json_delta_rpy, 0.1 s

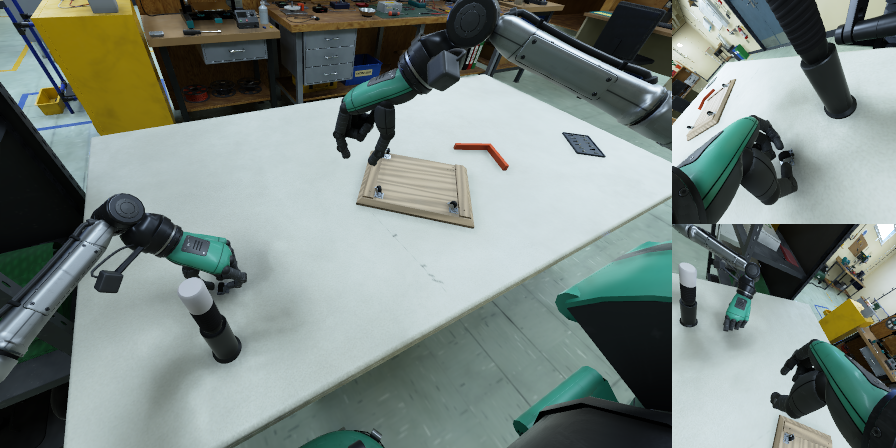R 471 -271 261, 0 0 -100, 71 70 0, 17, tips 15 24 125, 15 69 125, 7 44 74, -10 40 66, -21 39 60. L 485 2 9, -2 -5 -100, 40 92 -5, 11, tips 18 -29 106, 17 -66 108, 6 -43 74, -10 -40 66, -21 -39 59. Base. Head -27 40. Camera 134 -39 525, 59 -35 -73, -45 -89 6

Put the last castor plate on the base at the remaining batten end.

{"left": {"position": {"x": 0.1, "y": 0.1, "z": -1.2}}}
